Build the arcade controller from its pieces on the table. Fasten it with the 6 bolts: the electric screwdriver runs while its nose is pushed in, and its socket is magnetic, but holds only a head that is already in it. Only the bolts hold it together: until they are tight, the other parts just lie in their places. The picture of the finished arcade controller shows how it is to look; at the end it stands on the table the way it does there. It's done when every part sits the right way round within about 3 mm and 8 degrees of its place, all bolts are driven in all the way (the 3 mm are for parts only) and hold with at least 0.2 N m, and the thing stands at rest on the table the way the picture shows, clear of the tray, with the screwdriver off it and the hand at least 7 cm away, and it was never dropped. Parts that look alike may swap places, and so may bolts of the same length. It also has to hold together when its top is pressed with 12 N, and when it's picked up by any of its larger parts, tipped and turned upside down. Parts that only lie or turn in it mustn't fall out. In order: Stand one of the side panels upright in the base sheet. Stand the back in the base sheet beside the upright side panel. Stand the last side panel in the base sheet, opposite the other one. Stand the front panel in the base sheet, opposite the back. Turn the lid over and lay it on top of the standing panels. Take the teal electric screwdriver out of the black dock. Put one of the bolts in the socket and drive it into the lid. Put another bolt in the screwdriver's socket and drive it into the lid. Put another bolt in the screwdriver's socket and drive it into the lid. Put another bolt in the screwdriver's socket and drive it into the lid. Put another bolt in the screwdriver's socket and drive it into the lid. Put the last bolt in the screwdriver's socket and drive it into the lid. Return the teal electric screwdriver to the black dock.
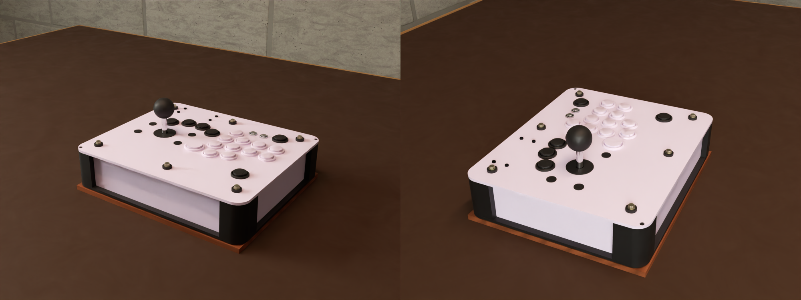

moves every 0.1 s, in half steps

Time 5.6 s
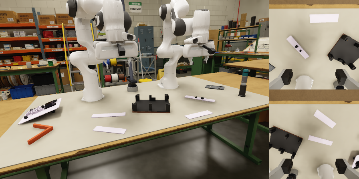C517 R478526430501600500405501469080e417440527 L593534476500600501405500468080e579440587

hold
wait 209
L500500500500500500495
R504500507501500497500 L497504495500504500500
R508502516502500495491 L494510487500510500489
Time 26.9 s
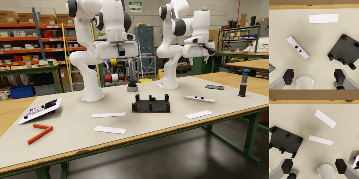C517 R479526431502600500405502469080e417440528 L593534476500600501405500470069e579440586

R521504534505500487500 L485518474500522500500
R533508553507500479482 L475522459500536500496
R542510571509500473500 L464520444500546500500
R549512581511500468491 L456514433500552500500
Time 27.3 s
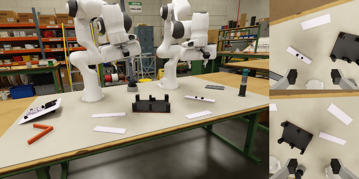C517 R486528443519598506407520470055e415439533 L587538466500600501400500498063e580441578

R550512587512500465500 L454512429500556500500
R548512588514500464492 L457516432498556501500
R550512587514500464500 L465528439498556501500
R550514587512500465492 L471542450498556501500
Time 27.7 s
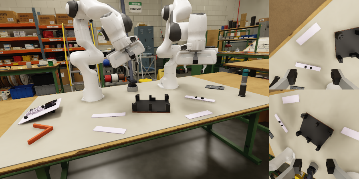C517 R497531462543589514415546473038e410439541 L579543452500600502408499540063e581446564

R550514587512500465500 L477558462500556500500
R548510583512500465495 L483570470497556499500
R541510574510500471500 L486582476498556501500
R535508561508500476500 L488586479498556501500
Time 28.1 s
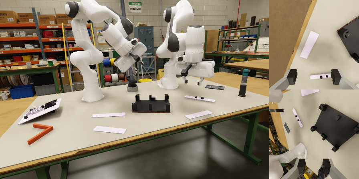C517 R506533479563575520428566477032e407439545 L575558445500600502433499575063e583453552

R526506543507500483500 L489588483498554501500
R516502528504498489500 L490586485498552501500
R508502516502498495500 L494580487500542500500
R503500505501500497503 L496568493500526500500
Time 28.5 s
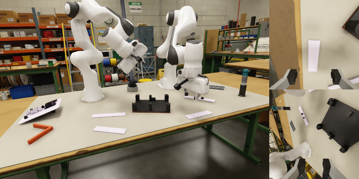C517 R509534484568570522433571478032e406439545 L573576442501600502463499593063e585461542

L496550497498512501500
R500500500500500500496 L500534500
L500518500
hold
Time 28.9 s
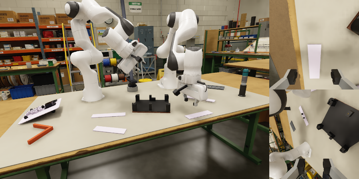C517 R509534484568570522433571478033e406439545 L573582442501600501466499594063e586465538

L500500500
hold
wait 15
L500504500500500500503
L500514500
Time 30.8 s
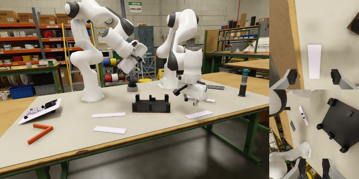C517 R509534484568570522433571478030e406439545 L573582442500600501466499594063e586465538

L498532501500500500494
L496554502
L497570504499500498492
L500568500
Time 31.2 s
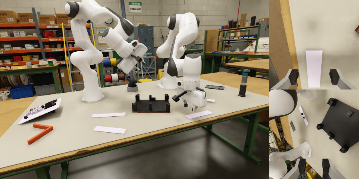C517 R509534484568570522433571478030e406439545 L572593442501600501466499594058e586470534

L499554498
L499536498
L500524500
L500512500
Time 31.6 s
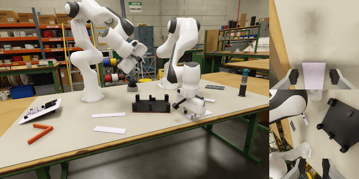C517 R509534484568570522433571478030e406439545 L572602442501600501466500594058e586476530

L500506500
hold
L500504500
hold
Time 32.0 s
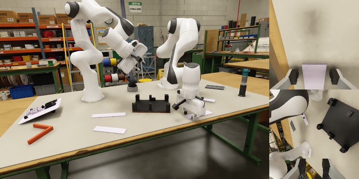C517 R509534484568570522433571478030e406439545 L572603442501600500466500594058e586476530

L498504501
hold
L500502500
L502502499
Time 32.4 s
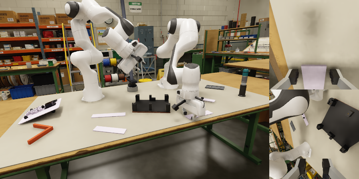C517 R509534484568570522433571478030e406439545 L572603442501600500466500594058e585477529

hold
L500502500
L500502500500500500460
L500502500500500500460
L500502500500500500460
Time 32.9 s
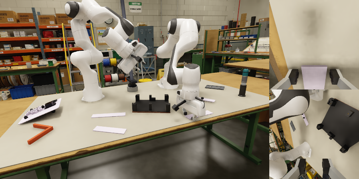C517 R509534484568570522433571478030e406439545 L572604442501600501466500594052e586477529

L500502500500500500460
L500502500500500500490
L500502500500498500490
L500502500500500500490
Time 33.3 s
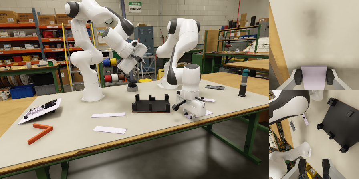C517 R509534484568570522433571478030e406439545 L572604442501600501466500594042e585477529

hold
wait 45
L500500500
L501490502
L501474502
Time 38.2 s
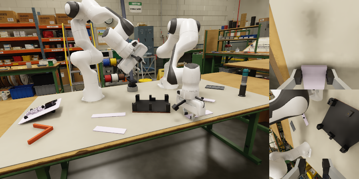C517 R509534484568570522433571478030e406439545 L572602442501600501466500594042e586476530

L500444500500498500500
L496424502501496502500
L484412508501482511500
L471414519503466519500
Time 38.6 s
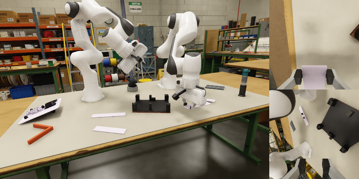C517 R509534484568570522433571478030e406439545 L570587444496600500457498590042e586468536

L465428524503456523500
L462446528504452527500
L459460529505450529500
L457464526503448530500
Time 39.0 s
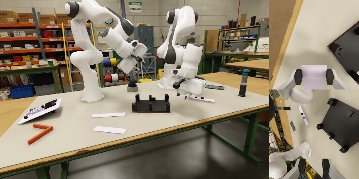C517 R509534484568570522433571478030e406439545 L561575449477597497429485569042e587459545

L457464526505450529500
L460464527508450530500
L458464528511452530500
L456466528513452531500
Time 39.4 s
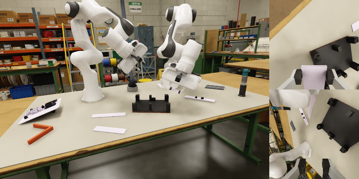C517 R509534484568570522433571478030e406439545 L552568455459591491414465537042e586453552

L456466528516454532500
L456466528518456531500
L460466527519456533500
L459464525519458533500
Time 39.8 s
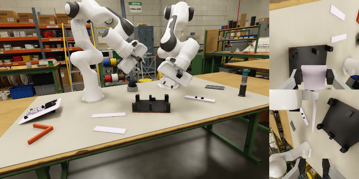C517 R509534484568570522433571478030e406439545 L543560461442580484419442501042e585449559

L454458520520460532500
L449450514519464529500
L452450506512478519500
L460456495504490509500
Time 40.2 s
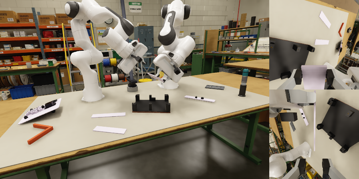C517 R509534484568570522433571478030e406439545 L534552464433571478432430478042e581445566

L472468494
L484480495
hold
L497498499
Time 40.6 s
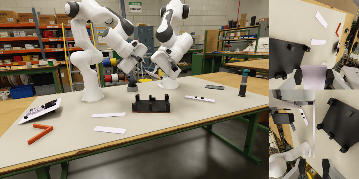C517 R509534484568570522433571478030e406439545 L530547463433571478433429477042e579445568

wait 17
R500500500500500500497
R505506502
R513514503500500500490
R526528507500500500494
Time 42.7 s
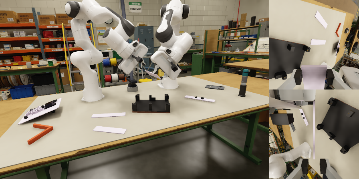C517 R510535484568570522433571478020e407439544 L530547463433571478433429477042e579445568

R537538511
R537538511
R531530509500500500497
R521522507
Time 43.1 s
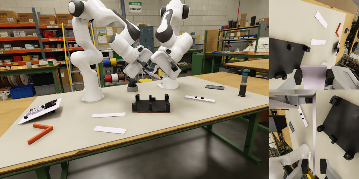C517 R518543486568570523433571478020e416439538 L530547463433571478433429477042e579445568

R513516505
R506508504
hold
hold
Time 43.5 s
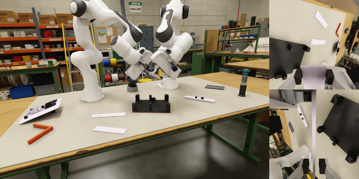C517 R520545487568570522433571479018e418439536 L530547463433571478433429477042e579445568

R500500500500500500482
hold
hold
hold
hold
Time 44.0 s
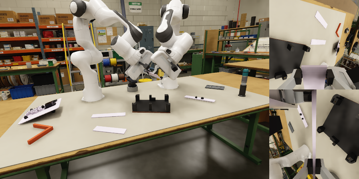C517 R520545487568570522433571479003e418439536 L530547463433571478433429477042e579445568

hold
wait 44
L500500500500500500518
hold
hold
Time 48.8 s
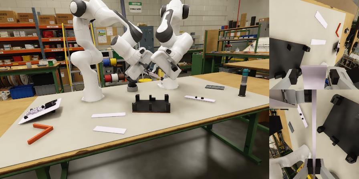C517 R520545487568570522433571479003e418439536 L530547463433571478433429477060e579445568

hold
hold
L505494502
L512486505
L528472511
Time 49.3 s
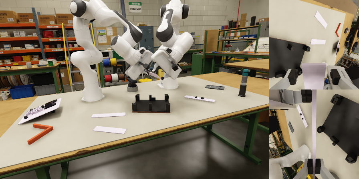C517 R520545487568570522433571479003e418439536 L531545463433571478433429477060e578444569

L546456515
L566450521
L583456528
R505500497499502503500 L592468533
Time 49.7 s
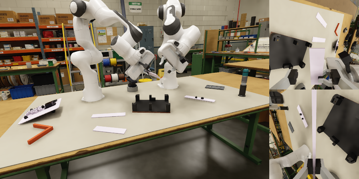C517 R520545487568570522433571479003e418439536 L544536468433571478433429477060e574441581

R513502496500504509500 L595476534
R529508490500506518500 L596484535
R548514485498510528500 L597486534
R561518483497514535500 L596486531
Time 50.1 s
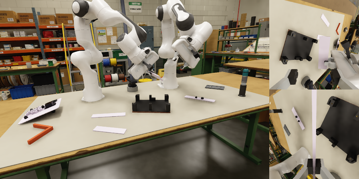C517 R526547485559579520423562482003e423440533 L564532475433571477433429477060e573439589

R565518483496516538500 L588488530
R567518482497516539500 L581488529
R569520486498516541500 L586488529
R567524491496518542500e572534474 L592486528
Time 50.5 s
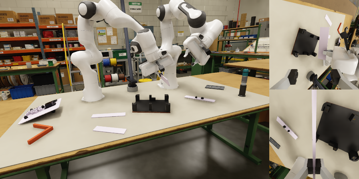C517 R540551482534593513407535492003e436445524 L582529481433571478433429477060e574439591

R554530515493520544500 L597486530
R540536540490520547500 L598486532
R528550548487520546500 L596486533
R522564540485520546500 L591486531
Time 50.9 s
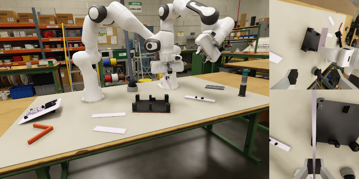C517 R550558488501600505400501506003e451453523 L602526488433571478433429477060e578439591

R516574528486518538500 L578488526
R514576520488514530500 L562490521
R507568510493508517500 L540494514
R503554505496502506500 L525498510
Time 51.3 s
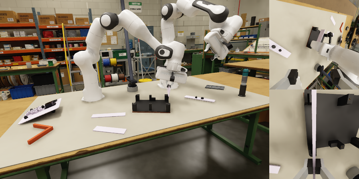C517 R553574493478598497404479518003e465464524 L616524493433571478433429477060e582439590

R500534500 L511498504
R499522498
R499510498 L500500500
hold
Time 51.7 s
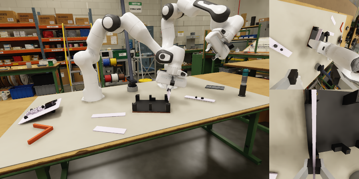C517 R553580493478598497404479518003e467466523 L617524493433571478433429477060e582439590

hold
hold
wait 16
R500502500
R499508498
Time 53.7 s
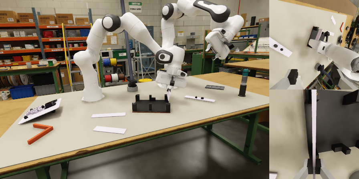C517 R553580493478598497404479518003e467466523 L617524493433571478433429477060e582439590

R498514496
R498512496500502500500
R499508498
R502506499
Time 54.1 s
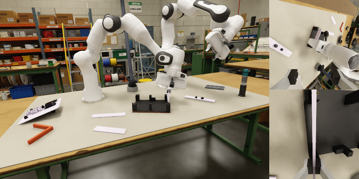C517 R552582492478598497404479519003e468467523 L617524493433571478433429477060e582439590

R503508501
R504506503
R502504504503500501500
R502502504504500500500
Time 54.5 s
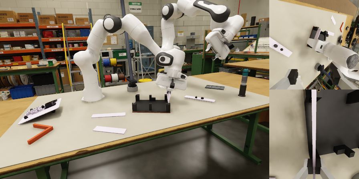C517 R553583492478597498404478518003e469468523 L617524493433571478433429477060e582439590

R501502502508500498500
R501504502509500496500
R500502500506500495500
R500502500502498490500
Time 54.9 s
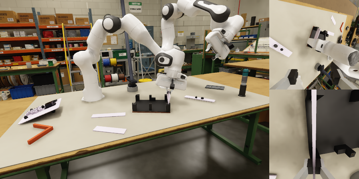C517 R553584493481598502403481517003e468468521 L617524493433571478433429477060e582439590

R498502501502498486500
R497502499501498484500
R498502501498500487500
R498500501498500487500
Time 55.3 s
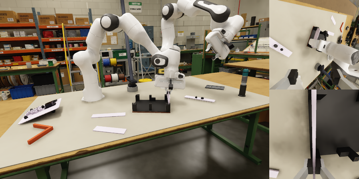C517 R552584493491600501402491516003e465465521 L617524493433571478433429477060e582439590

R498500501498500487500
R497500499498500487500
R498500501497500490500
R498500501498500492500
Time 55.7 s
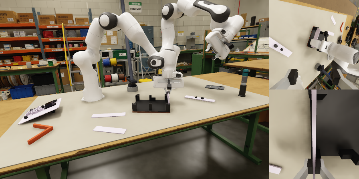C517 R552584493500600500401500516003e463463521 L617524493433571478433429477060e582439590

R500502500
R499504498
R499508498
R500508500
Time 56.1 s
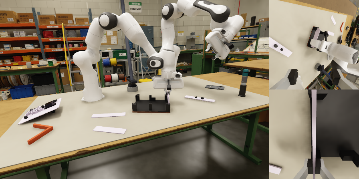C517 R551585493501600500401501516003e463463521 L617524493433571478433429477060e582439590

R500506500
hold
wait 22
R500502500
R500506500
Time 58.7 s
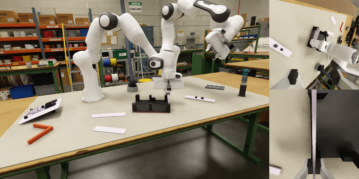C517 R552586493501600500401501516003e464464521 L617524493433571478433429477060e582439590

R500512500
R499520498
R499524498
R500524500499500498500
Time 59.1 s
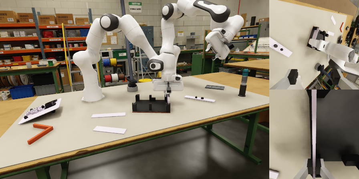C517 R551589493500600500401500515003e465465520 L617524493433571478433429477060e582439590

R500520500
R500518500
R500512500
R500508500
